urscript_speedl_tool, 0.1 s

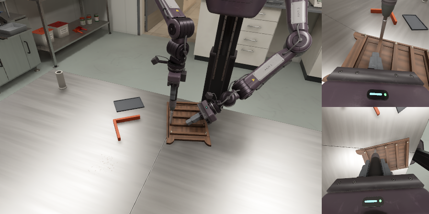R 76 542 811, -1 100 1, 17 -1 99, 31. L 162 696 809, -81 56 -15, -18 0 98, 0. Base. Camera 1490, 3 60 80, 100 -4 0

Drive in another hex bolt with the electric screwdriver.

speedl(in_tool([0.000, 0.000, 0.000, 0.00, 0.00, 0.00]), a=5) # right
rq_move(255) # right
speedl(in_tool([0.000, 0.000, 0.000, 0.00, 0.00, 0.00]), a=5) # left
rq_move(255) # left
set_base([0.000, 0.000, 0.00])
